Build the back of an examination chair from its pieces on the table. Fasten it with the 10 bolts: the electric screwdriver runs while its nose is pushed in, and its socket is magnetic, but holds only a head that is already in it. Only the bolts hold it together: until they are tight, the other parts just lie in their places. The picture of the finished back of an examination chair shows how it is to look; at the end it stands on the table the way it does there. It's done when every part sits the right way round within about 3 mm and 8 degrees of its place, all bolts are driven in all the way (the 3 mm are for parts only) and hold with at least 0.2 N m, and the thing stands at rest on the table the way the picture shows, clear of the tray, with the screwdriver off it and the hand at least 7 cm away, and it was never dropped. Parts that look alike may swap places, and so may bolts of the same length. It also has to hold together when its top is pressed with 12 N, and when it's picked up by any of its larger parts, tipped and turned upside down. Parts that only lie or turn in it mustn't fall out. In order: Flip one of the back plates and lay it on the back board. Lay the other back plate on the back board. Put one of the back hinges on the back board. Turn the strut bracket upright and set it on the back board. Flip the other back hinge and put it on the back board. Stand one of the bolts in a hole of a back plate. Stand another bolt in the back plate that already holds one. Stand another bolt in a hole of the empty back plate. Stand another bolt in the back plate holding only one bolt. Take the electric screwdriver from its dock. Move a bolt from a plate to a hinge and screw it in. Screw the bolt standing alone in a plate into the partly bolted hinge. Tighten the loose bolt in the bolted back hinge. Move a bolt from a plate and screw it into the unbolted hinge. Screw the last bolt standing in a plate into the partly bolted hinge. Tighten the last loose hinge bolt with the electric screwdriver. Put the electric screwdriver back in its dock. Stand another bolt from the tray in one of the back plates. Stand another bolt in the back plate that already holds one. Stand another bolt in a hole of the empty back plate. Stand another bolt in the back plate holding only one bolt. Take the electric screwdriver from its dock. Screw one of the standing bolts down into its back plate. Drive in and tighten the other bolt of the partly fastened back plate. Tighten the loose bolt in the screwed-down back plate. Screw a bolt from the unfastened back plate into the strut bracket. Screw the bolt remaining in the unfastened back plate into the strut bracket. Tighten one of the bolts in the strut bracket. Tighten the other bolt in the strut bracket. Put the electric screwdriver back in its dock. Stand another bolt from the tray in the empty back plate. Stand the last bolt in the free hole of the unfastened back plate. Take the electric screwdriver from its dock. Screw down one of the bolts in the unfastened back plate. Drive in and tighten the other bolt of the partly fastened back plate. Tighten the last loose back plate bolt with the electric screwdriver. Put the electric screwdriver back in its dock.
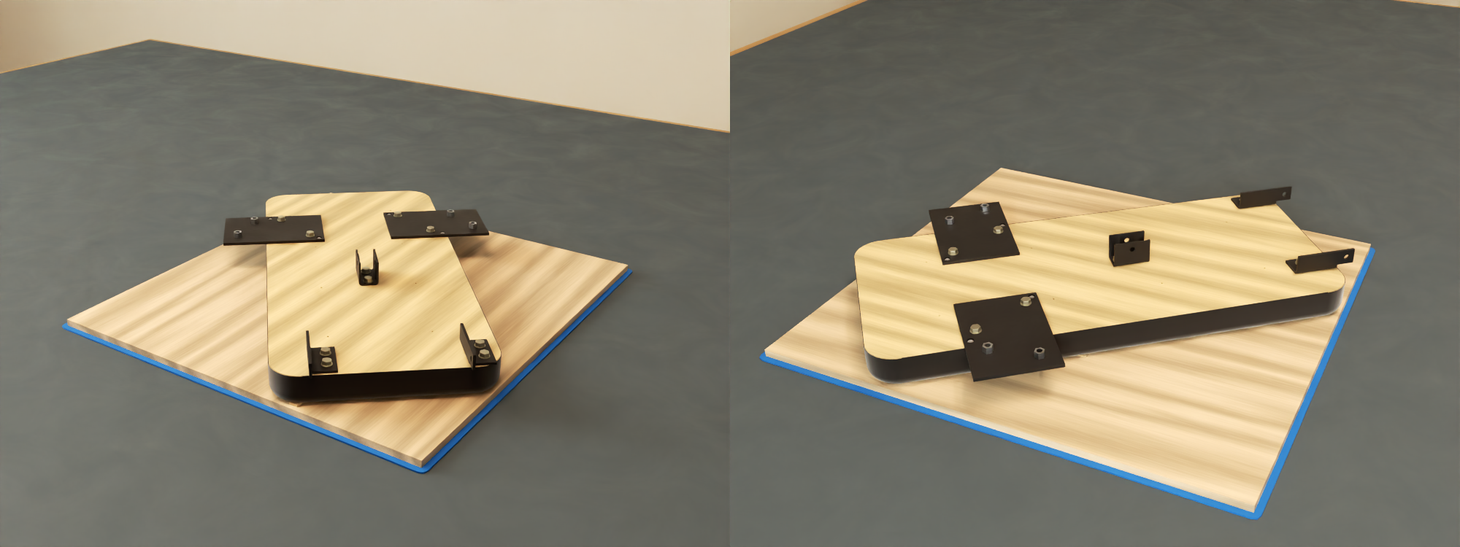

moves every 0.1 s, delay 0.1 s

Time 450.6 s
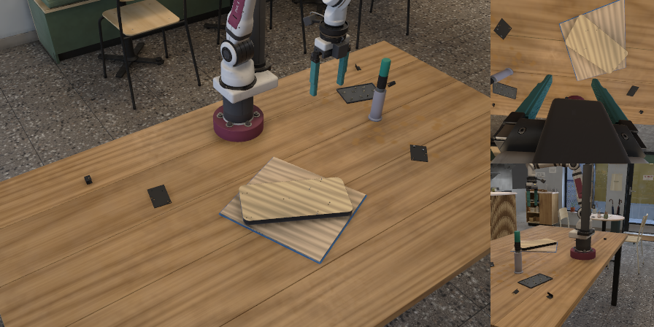C541 R552679536499600500417499444080

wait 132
R500498500
R499494499
R495494494501498499485
R487499486503496497500
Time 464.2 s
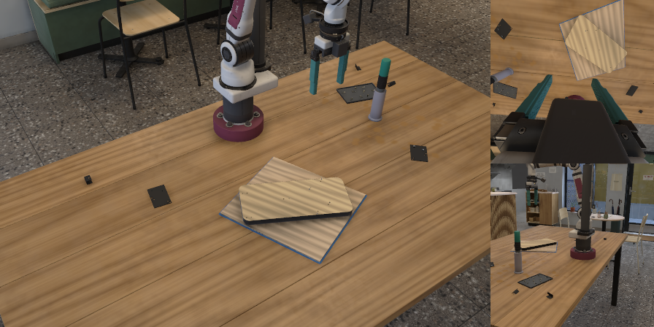C541 R551677536499600500417499444080

R480508478505496495500
R475517472505495493500
R470523471504495492500
R466527473502495492500
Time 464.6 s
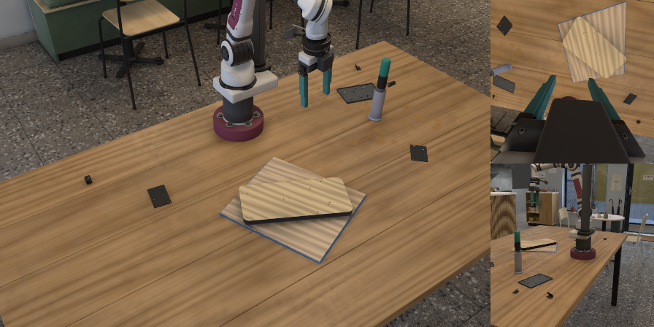C541 R543681527506600507421509439065

R464528474501496491500
R463527474499498490500
R462526477497499491500
R460525481496500492500
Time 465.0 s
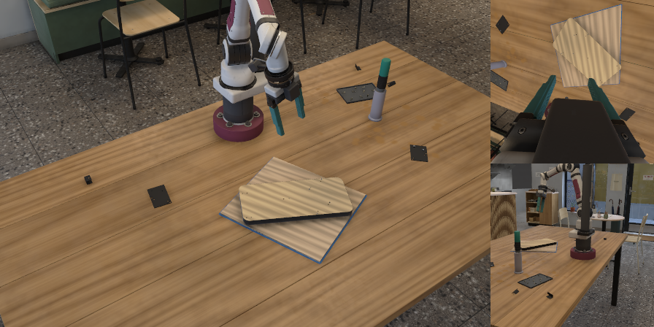C541 R526694514523597510428524435065

R458524485495501492500
R457523487493502492500
R454522488492503493500
R451521490492504495500
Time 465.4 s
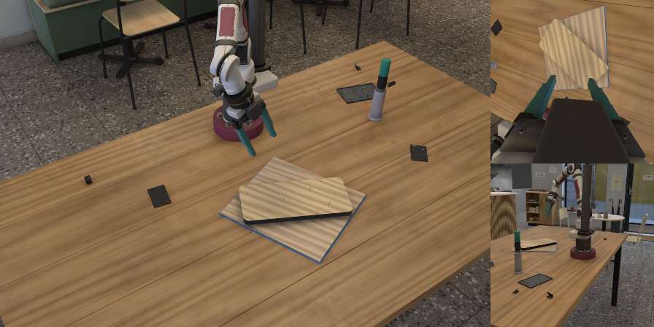C541 R507705508536593502431528434065

R451520492492505496500
R451520494491506497500
R452520497491506499500
R453521500491507501500
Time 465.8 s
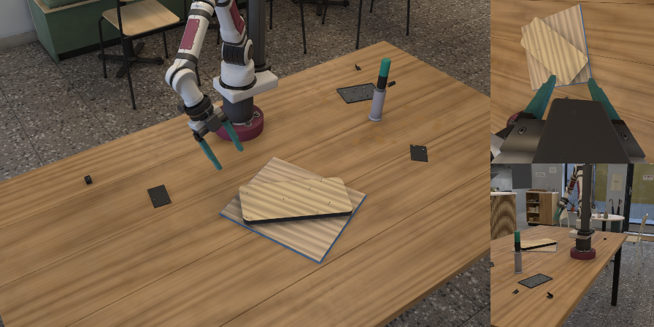C541 R486714505543590488428525436065

R452522504491507502500
R452521507492507502500
R452520510493508503500
R454520515493509504500
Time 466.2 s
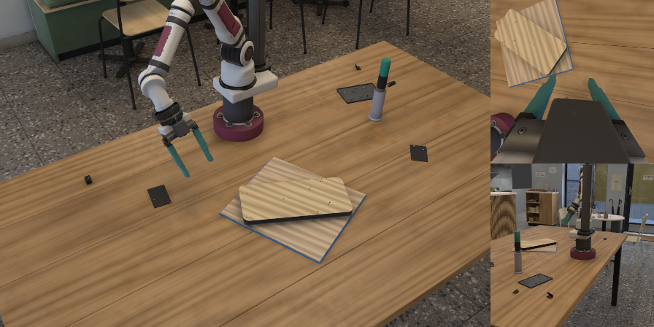C541 R465723507540587472421517441065

R455521519494509505500
R456521522495508506500
R459522524496508506500
R462524525497509506500
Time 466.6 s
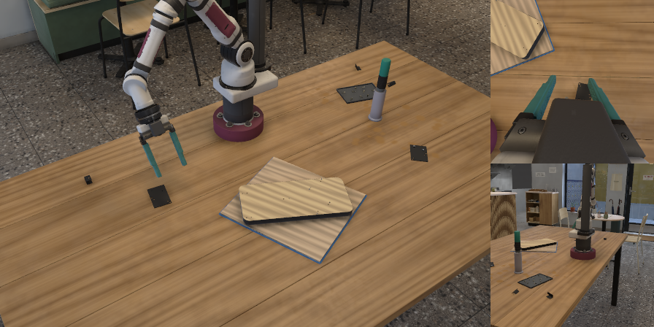C541 R448730515532586460415508449065

R469525523499508506500
R478525519500506505500
R486522513500504504500
R493516507501502503500
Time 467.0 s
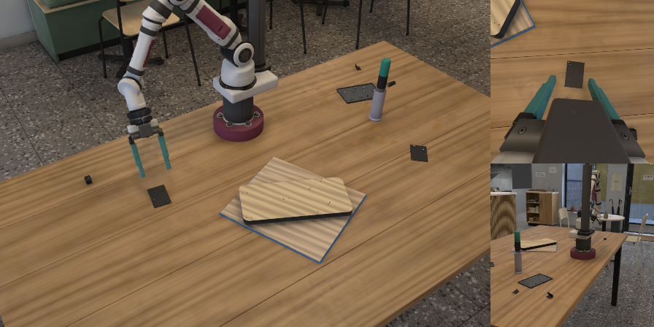C541 R434742525521586454409500459065

R498510502
hold
hold
hold
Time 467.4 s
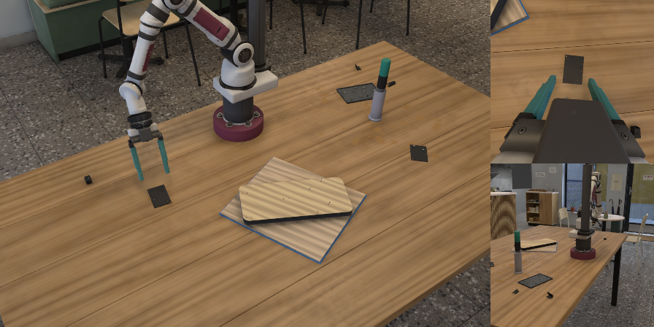C541 R433746526519587454408499460065

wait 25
R500501501
R499504501
R497508501
R496511502
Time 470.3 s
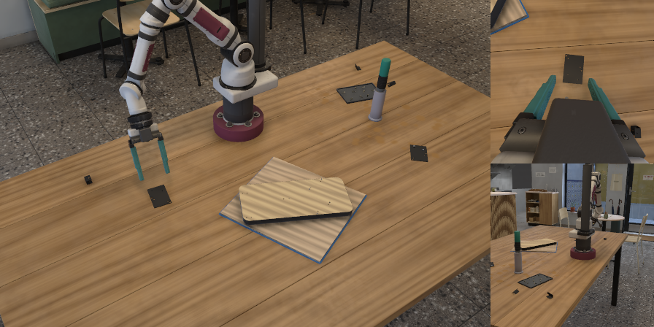C541 R433746526519587454408499460065

R497514501500501500500
R498517500
R499515499
R501512498
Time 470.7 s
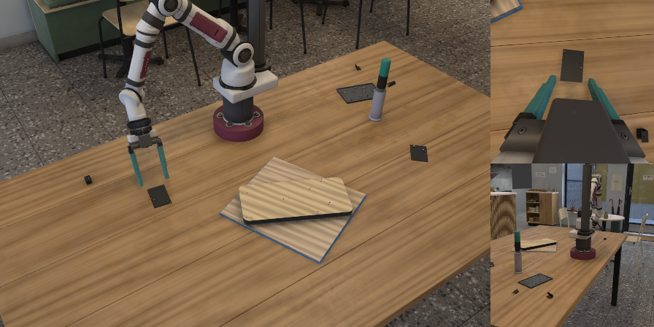C541 R432751527519587454408499460065

R502509498
R501506498
R500504498
hold
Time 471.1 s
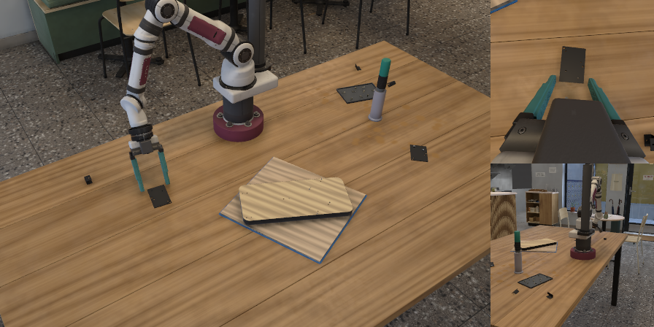C541 R432757526519587454408499461065

hold
R500499500500500500460
R500500500500500500460
R500500500500500500460
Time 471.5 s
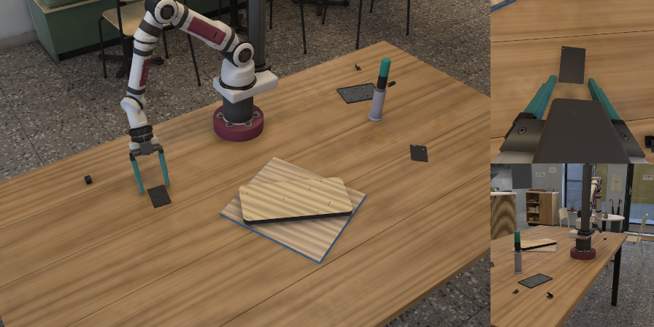C541 R432757526519587454408499461065

R500500500500500500490
R500500500500500500490
R500500500500500500490
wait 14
R501496499
R502491497499499499500
R507485495499496497500
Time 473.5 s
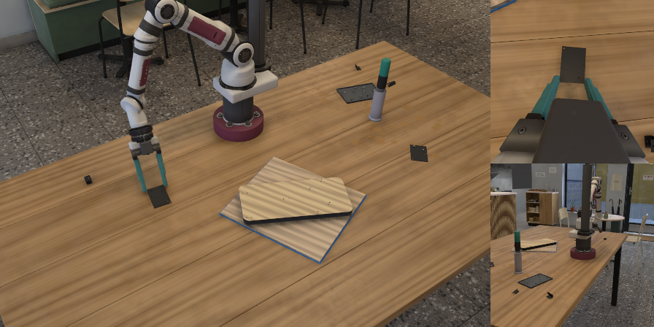C541 R432756525518587454408499461051

R514482493500493496500
R521483492502489494500
R525485492503487492500
R526488496505486492500
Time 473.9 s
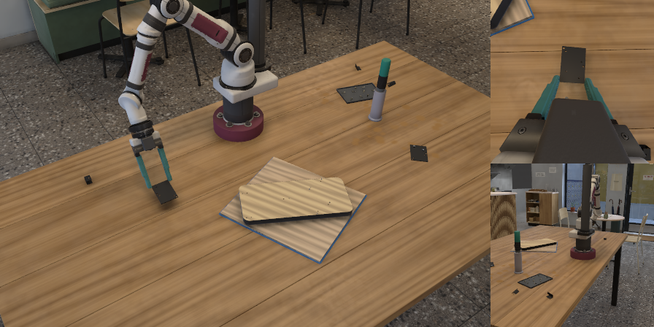C541 R436750523525586456411503454051

R527491500507485492500
R525494504508485493500
R521496507509486494500
R517496510511487495500
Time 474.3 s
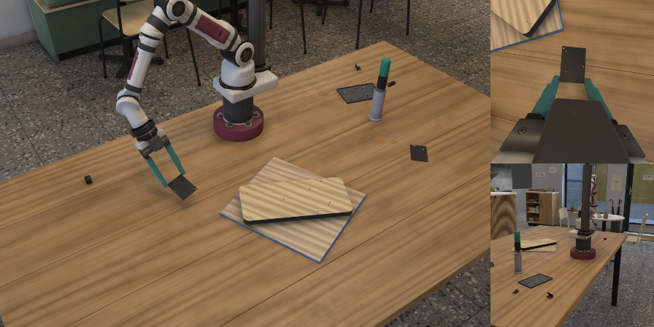C541 R449746521545586474427519435051

R515495512512487496500
R513495514513488497500
R509496515514489499500
R505496515514489500500
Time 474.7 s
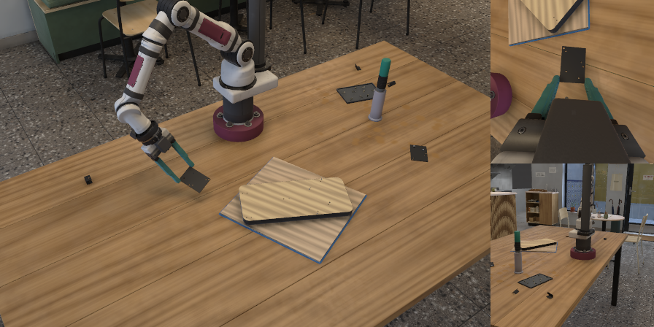C541 R455744526552585499442535427051

R503495516515489502500
R500494515515490503500
R497494514515491504500
R494494513515492506500
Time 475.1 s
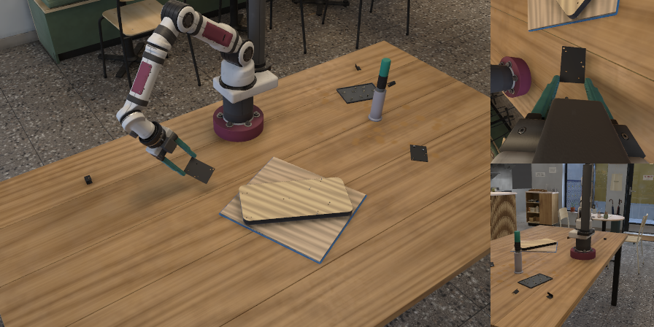C541 R457741533548584526452550428051

R492495511514492508500
R490495509514493509500
R488494507514493510500
R488494506513494510500
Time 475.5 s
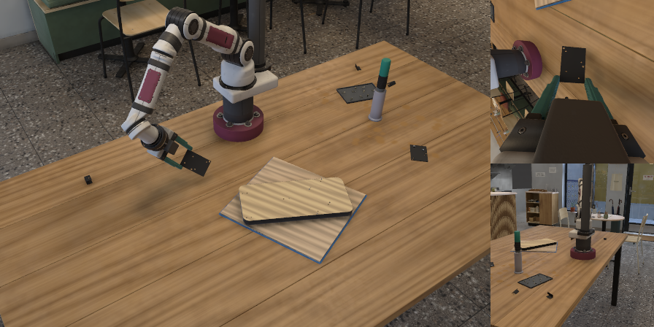C541 R454739537536581546454559433051

R487495505512494511500
R487495503512494513500
R486495501511495514500
R486496498509495514500
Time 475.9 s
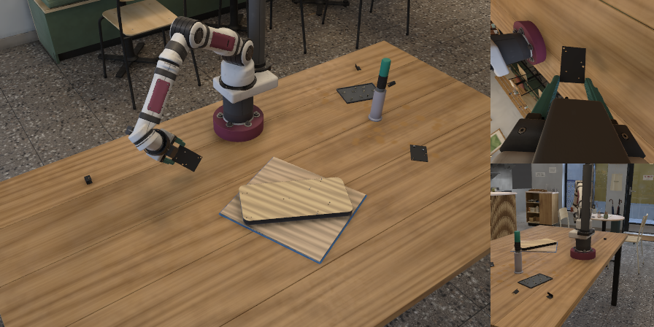C541 R448736539518575564450563441051

R487496496509495515500
R488497495508495515500
R488498494507496516500
R488498493506496517500
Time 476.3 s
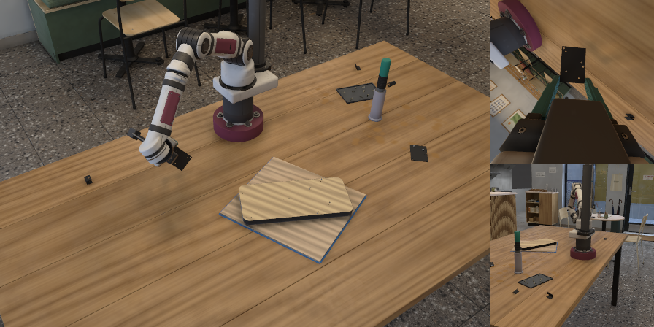C541 R442734537495565576439558446051

R489497491505496516500
R489498489504496516500
R490500487504496517500
R491502486503496518500
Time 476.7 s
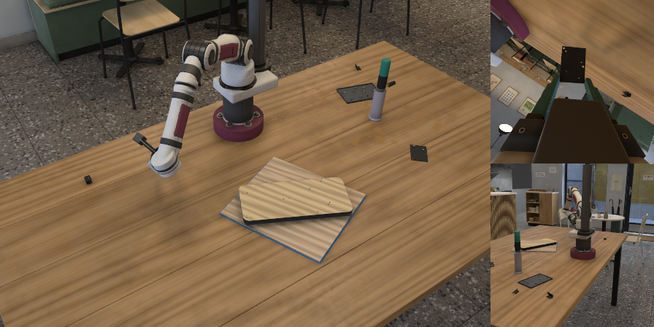C541 R437733533475555580429546447051

R492503486501496518500
R494503486500496517500
R495504486499496517500
R496505486499496517500
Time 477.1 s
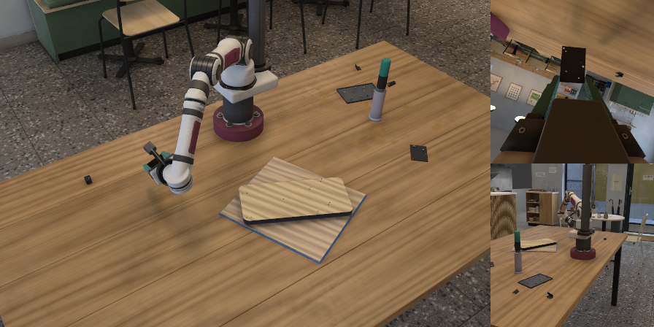C541 R434733527457543579422527443051

R497507486499496516500
R498508488498496513500
R499509491498497510500
R499510494499498506500
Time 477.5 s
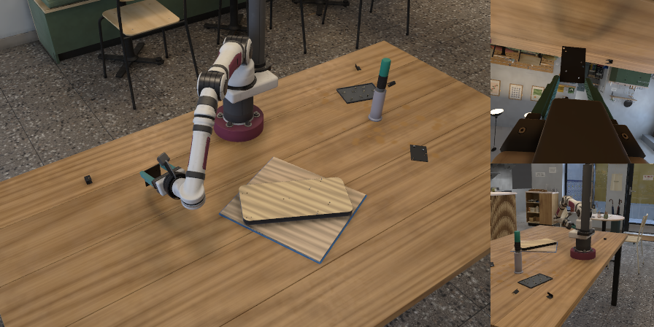C541 R433736521444533576421507439051

R499510497499499504500
R500506498
R500502499
hold
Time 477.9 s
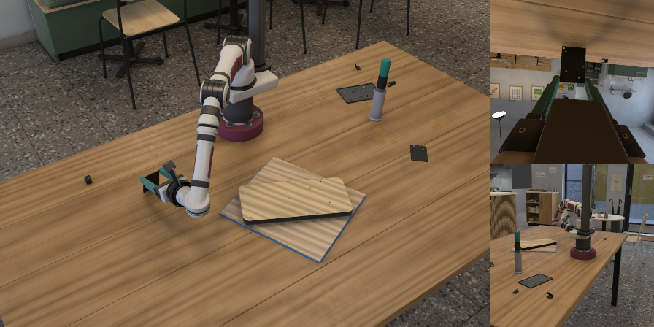C541 R433739519440530574422500437051

hold
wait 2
R501501500500500500508
R501503500
R503504498
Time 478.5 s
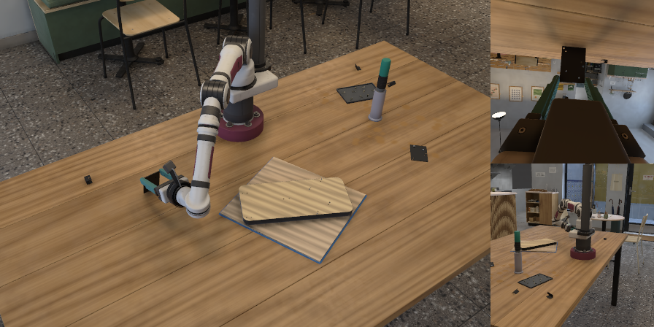C541 R433740519440530574422500437051

R506505494
R508507491498499498500
R509510490496500496500
R508510491493500493500
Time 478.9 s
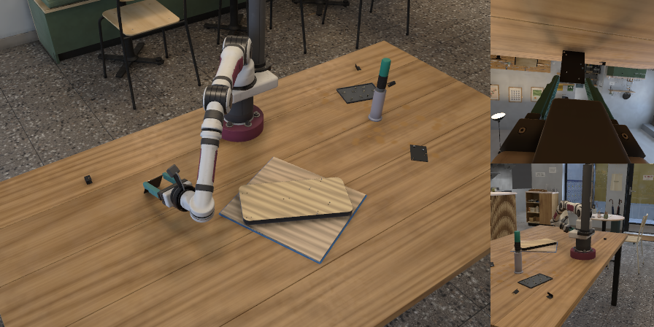C541 R435742517440531574423500437051

R506508492488500491500
R505507493485500489500
R504507494485500488500
R504507495485500488500
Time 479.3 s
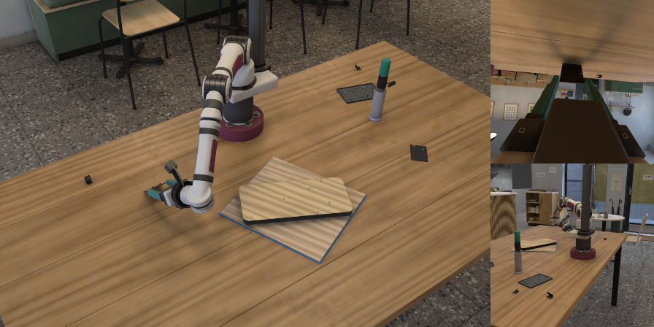C541 R438745514445549567423500437051

R504507495485501488500
R503507496485501488500
R503507497485500488500
R503507497485500488500
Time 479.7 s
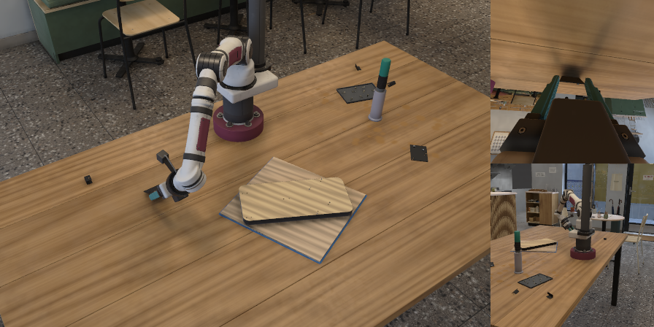C541 R439749512457574552422499437051

R502507497486500488500
R502507497486500488500
R501507497485500488500
R501508498485500488500
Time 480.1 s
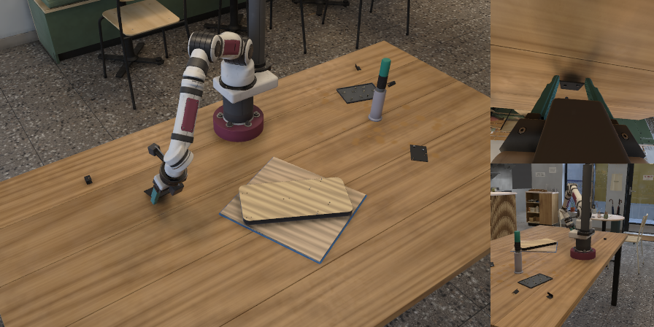C541 R440752511472590534422499437051

R501507499486500488500
R501506499487500489500
R500506499488500491500
R500505499490500492500
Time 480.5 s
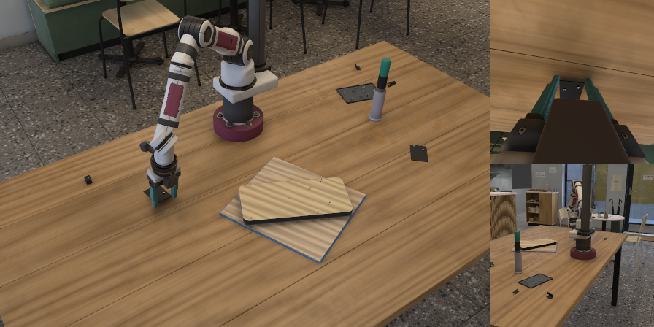C541 R440756511488598514422499437051

R500504499492500494508
R500502500494500495500
R500501500495500496500
R500501500496500497500
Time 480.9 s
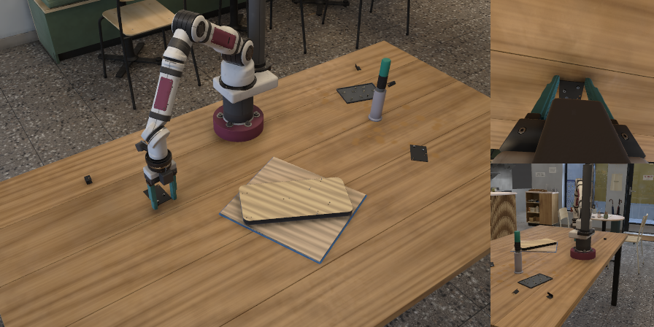C541 R440757511496600503422499438051

hold
hold
hold
hold
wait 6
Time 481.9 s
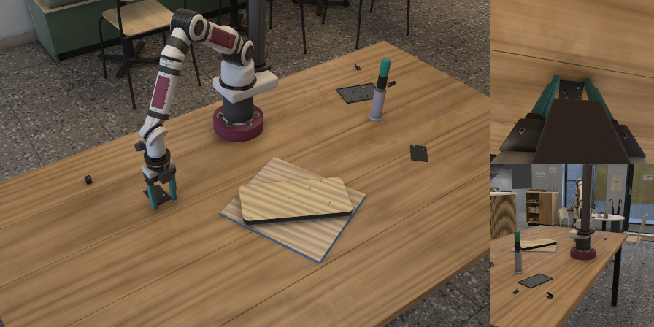C541 R440758511499600500422499438051

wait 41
R500500500500500500514
hold
hold
hold
R500498500
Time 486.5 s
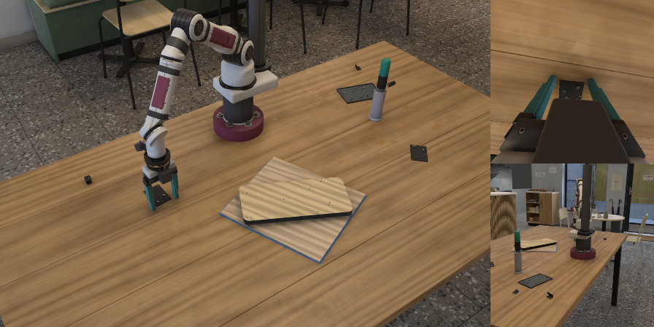C541 R440758511499600500422499438065

R500493500
R501487500
R500479501
R499475502
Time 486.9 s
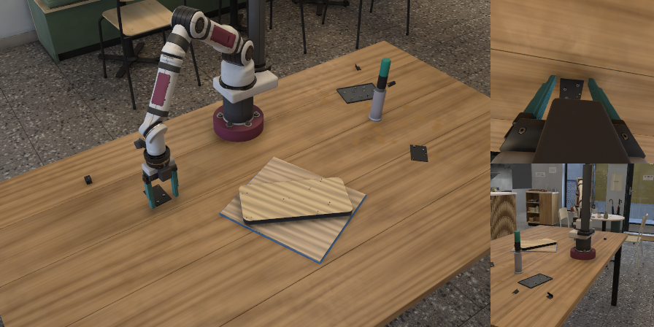C541 R440756511499600500422499438065

R497476504
R496484506
R496497505
R498505502
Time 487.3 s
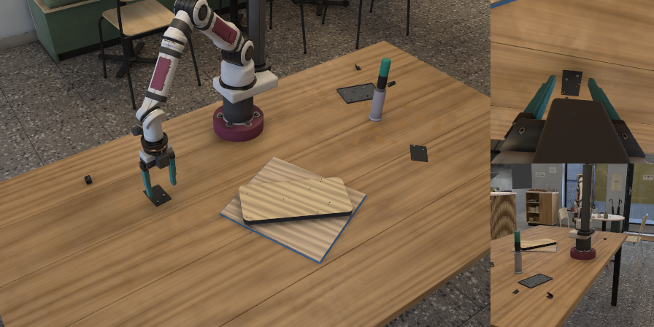C541 R440745512499600499422499438065

hold
R500502500
hold
hold
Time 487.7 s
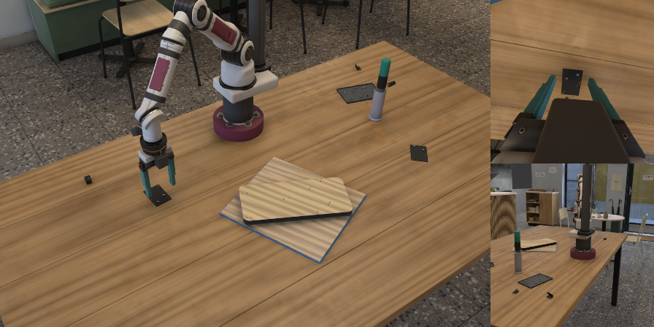C541 R439746513499600500422499438065

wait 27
R498501501
R496504503
R495508505
R494511508500501500500
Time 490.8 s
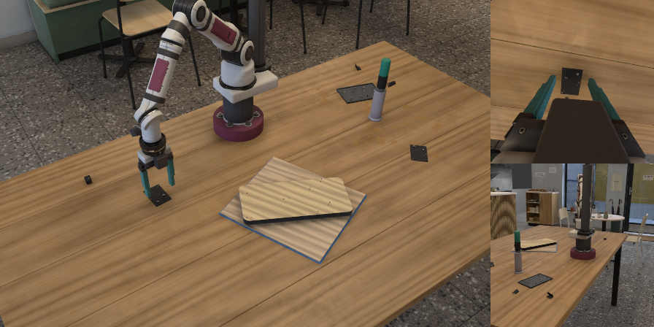C541 R438747514499600500422499438065

R492514509
R491515509500501500500
R493515507
R496514504
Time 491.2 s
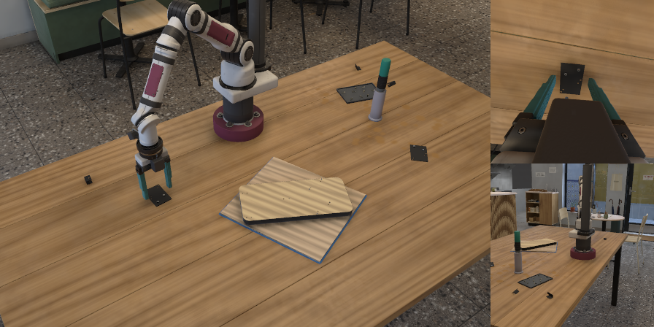C541 R435753517499600500421499439065

R499511502
R499506501
hold
R500501500
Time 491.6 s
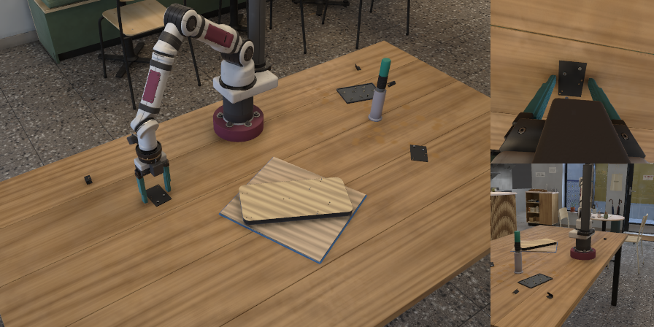C541 R434758519499600500421499439065

R500501500500500500460
R500501500500500500460
R500501500501500500460
R500501500501500500460
R500501500500500500490
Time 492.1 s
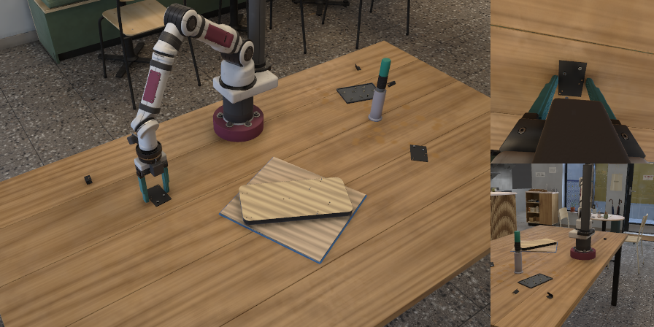C541 R434758519499600500421499439056

R500501500500500500490
R501501500500500500490
hold
hold
R500501500
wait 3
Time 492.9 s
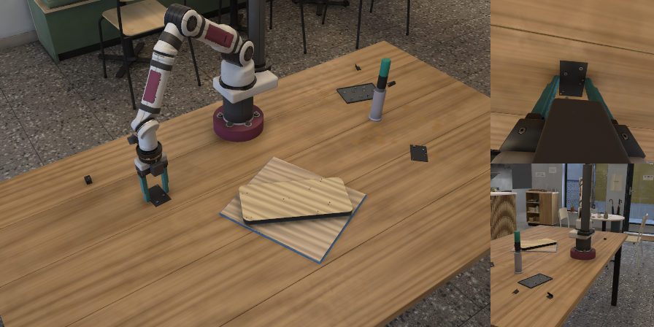C541 R434758519499600500421499439051

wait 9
R500499500
R501494499
R504487495500501500500
R510482490500502499500
R518480484500503499500
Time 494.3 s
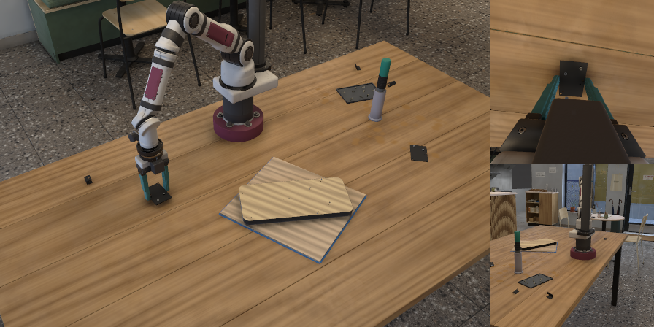C541 R434755518498600500421499439051

R528481476500505500500
R535483471500506500500
R540486471500506499500
R544488471500506499500
